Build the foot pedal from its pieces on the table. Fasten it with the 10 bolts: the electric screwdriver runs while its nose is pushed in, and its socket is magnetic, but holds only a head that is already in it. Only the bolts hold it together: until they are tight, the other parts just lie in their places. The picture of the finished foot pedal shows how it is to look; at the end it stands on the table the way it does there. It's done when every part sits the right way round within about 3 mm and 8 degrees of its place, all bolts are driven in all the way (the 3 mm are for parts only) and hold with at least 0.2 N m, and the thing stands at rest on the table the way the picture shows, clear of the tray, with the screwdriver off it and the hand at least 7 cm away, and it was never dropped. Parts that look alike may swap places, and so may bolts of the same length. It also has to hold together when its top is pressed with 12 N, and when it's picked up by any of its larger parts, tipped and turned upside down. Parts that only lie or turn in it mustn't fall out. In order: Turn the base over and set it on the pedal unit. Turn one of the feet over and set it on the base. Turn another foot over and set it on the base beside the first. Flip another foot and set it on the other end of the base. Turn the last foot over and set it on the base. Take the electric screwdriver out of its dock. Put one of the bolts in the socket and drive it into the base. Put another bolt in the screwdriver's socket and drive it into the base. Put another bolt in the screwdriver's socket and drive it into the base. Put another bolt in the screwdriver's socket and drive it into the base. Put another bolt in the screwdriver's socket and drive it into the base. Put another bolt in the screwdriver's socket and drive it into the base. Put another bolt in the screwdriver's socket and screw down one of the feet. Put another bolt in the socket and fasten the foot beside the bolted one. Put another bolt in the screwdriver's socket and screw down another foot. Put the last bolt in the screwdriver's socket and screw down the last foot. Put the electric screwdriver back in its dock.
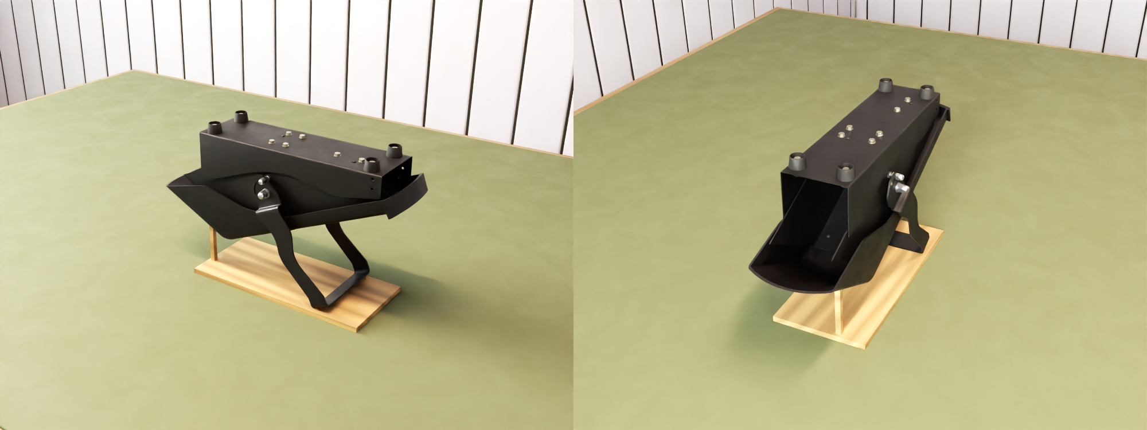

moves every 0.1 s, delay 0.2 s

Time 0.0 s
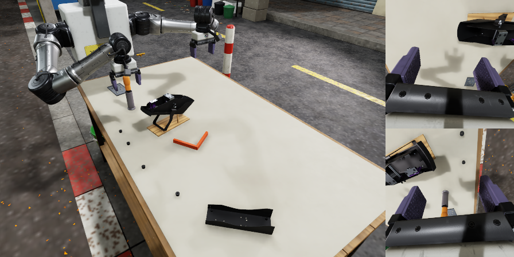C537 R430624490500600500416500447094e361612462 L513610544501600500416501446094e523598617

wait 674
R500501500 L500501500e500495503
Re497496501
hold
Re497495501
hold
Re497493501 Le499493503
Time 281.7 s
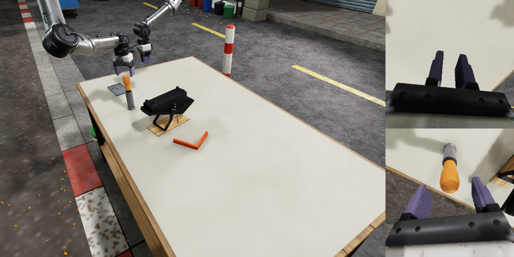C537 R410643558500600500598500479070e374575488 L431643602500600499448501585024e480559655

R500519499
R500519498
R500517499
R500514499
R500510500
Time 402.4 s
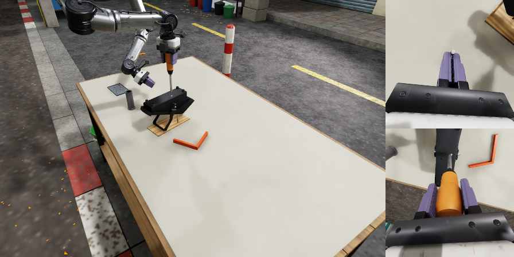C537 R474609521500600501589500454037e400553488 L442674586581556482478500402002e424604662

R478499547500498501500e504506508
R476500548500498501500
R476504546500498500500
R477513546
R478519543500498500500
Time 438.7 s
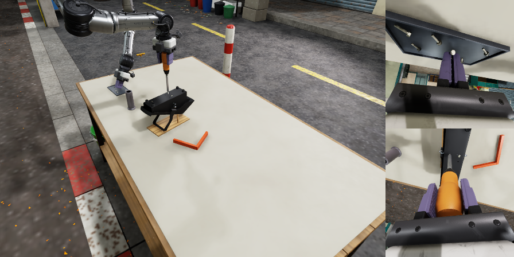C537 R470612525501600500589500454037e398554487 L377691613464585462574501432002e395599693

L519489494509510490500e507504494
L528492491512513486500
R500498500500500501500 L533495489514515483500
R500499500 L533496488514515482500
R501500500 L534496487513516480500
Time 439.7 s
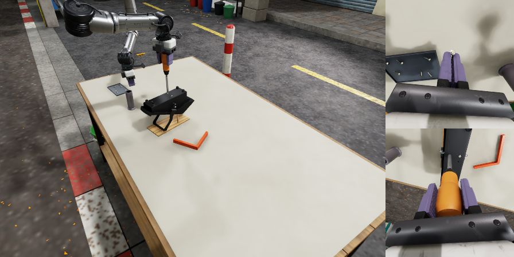C537 R469612525500600500589500454037e398555488 L406682603511599504535499406002e404604678

L535494485505516477500
L535492485503515477500
L534492485502515477500
L534492484501516477500e518499489
L534491483499516478500
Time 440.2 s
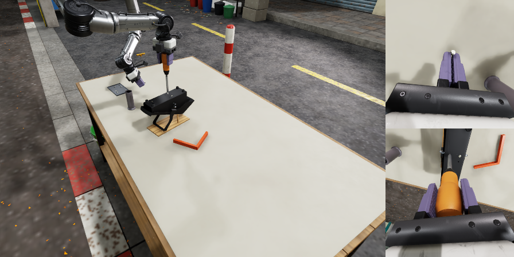C537 R469612525500600500589500454037e398554488 L424679595553585503507499400002e411605668

L533490484498515478500
L525492487498513482500
L516496491499509488500
L509499495499504494500
hold
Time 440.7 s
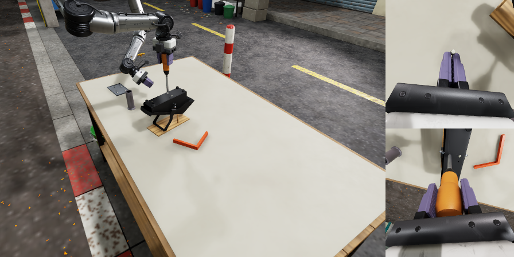C537 R469612525500600500589500454037e398555488 L440674587579560484480500402002e420605663

hold
L499500501500500500500
hold
L500500500
hold
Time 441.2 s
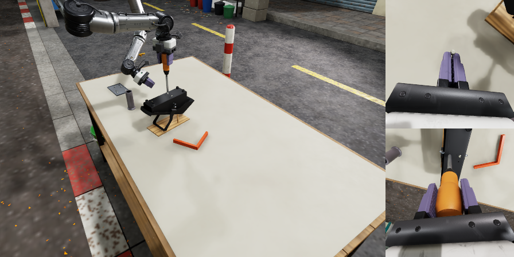C537 R469612525500600500589500454037e398555488 L441674586580557482478500402002e421604662

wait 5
R500500500
R500501500
R500502500
R500502500
R500502500
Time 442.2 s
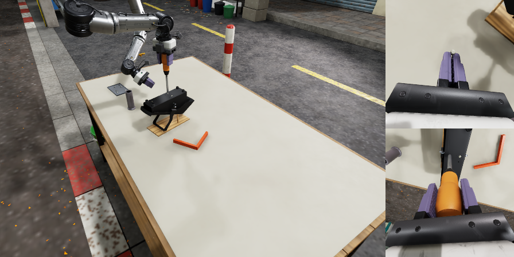C537 R469613525500600500589500454037e398555488 L442674586580557482478500402002e421604662

R500503500
R500503500
R500504500
R499505500
R499505500
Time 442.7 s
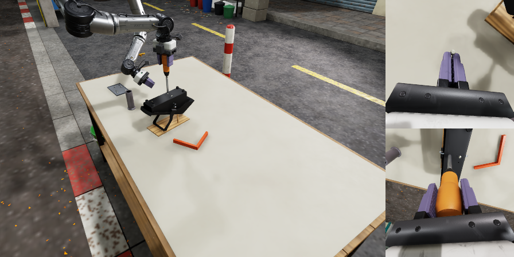C537 R470614525500600501589501454037e398555488 L442674586580557482478500402002e421604662

hold
hold
hold
hold
R500504500
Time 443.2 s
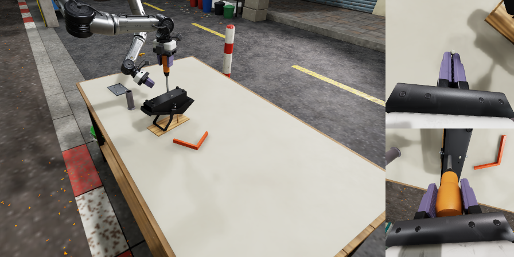C537 R470614525500600501589501454037e398556488 L442674586580557482478500402002e421604662

hold
R499504501
hold
hold
hold
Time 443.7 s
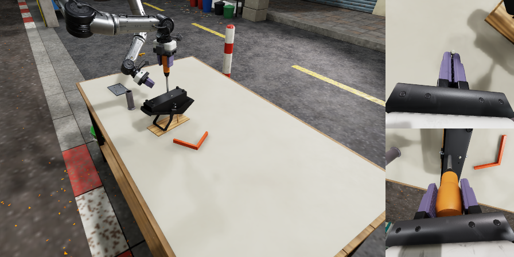C537 R470615525500600500589500454037e398556488 L442674586580557482478500402002e421604662

R499504500
hold
hold
R500504500
hold
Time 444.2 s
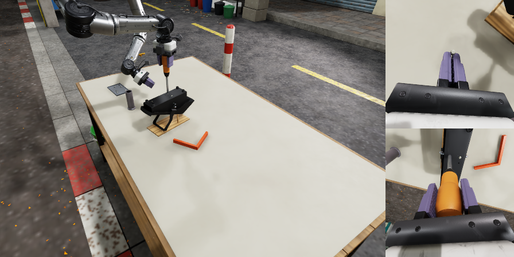C537 R470615525500600500589500454037e398556488 L442674586580557482478500402002e421604662

R499504500
R499504500
hold
hold
R499504500
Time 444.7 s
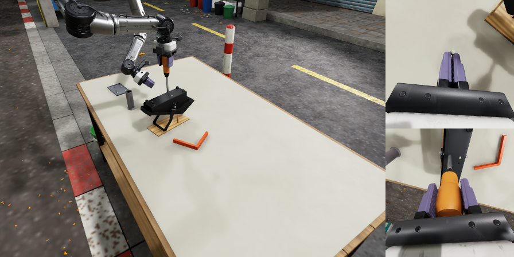C537 R470615525500600501589501454037e398556488 L442674586580557482478500402002e421604662

hold
hold
R500504500
hold
R499504500
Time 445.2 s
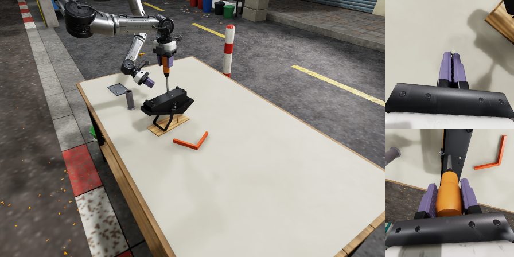C537 R470615525500600501589501454037e398556488 L442674586580557482478500402002e421604662

R499504500
hold
R499505500
hold
hold
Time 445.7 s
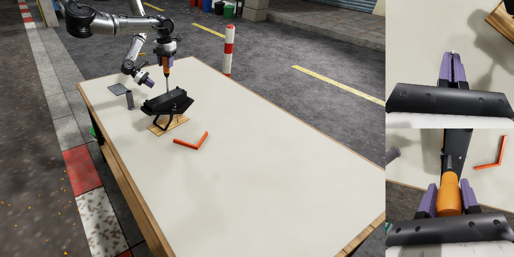C537 R470615525500600501589501454037e398556488 L442674586580557482478500402002e421604662

hold
hold
hold
hold
hold
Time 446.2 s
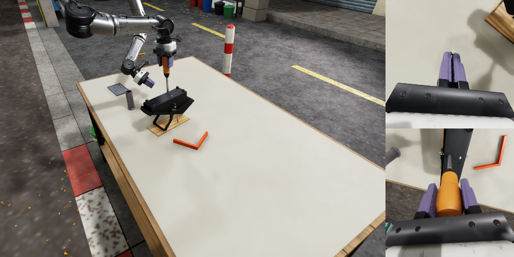C537 R470616525500600501589501454037e398556489 L442674586580557482478500402002e421604662

hold
hold
hold
hold
R499503500
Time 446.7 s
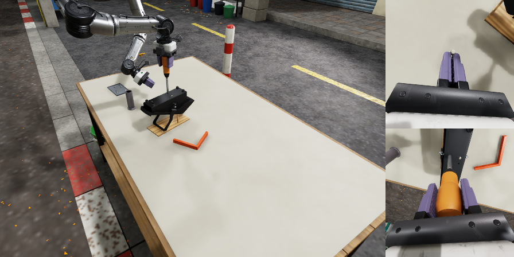C537 R470616525500600501589501454037e398556488 L442674586580557482478500402002e421604662

R499502500
R499501500
R499500500
R499499500
hold
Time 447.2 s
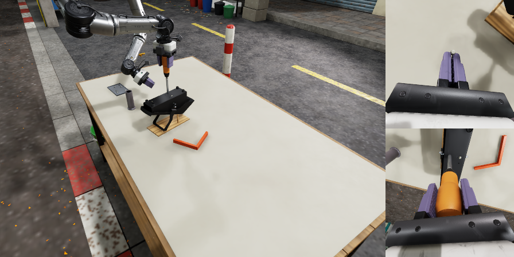C537 R469615525500600501589500454037e398556488 L442674586580557482478500402002e421604662

R500500500
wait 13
R500499500
R500497500
R500494500e501494498
R500488501
R499483503
R495485510
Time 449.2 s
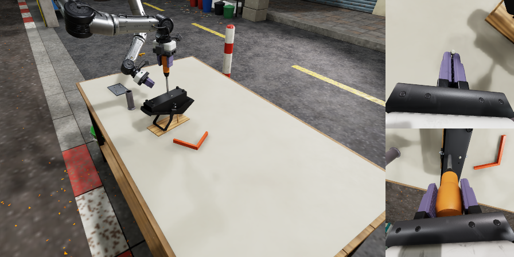C537 R469614525500600500589500454037e398554488 L441674586580557482478500402002e421604662

R491488519500499500500
R487492530
R483496539500498500500
R481502544
R480506546501498500500
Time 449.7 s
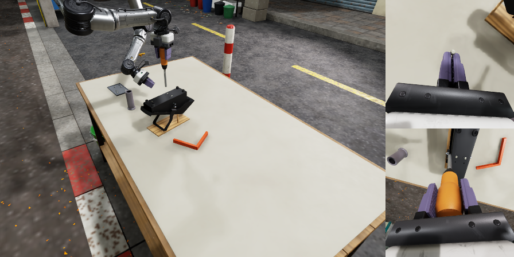C537 R465607535500600500589500455037e399554489 L442674586580557482478500402002e421604662

R481511543501498501500
R482515540500498500500
R483518538500498500500
R483519538e506515520
R484519538500498500500
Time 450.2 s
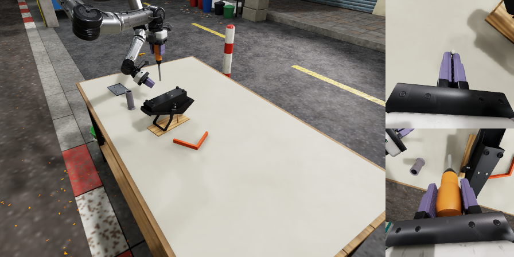C537 R456612556500600500591500458037e401561496 L442674586580557482478500402002e420604662

R485519537500498500500
R488514527
R493508515
R497503505
hold
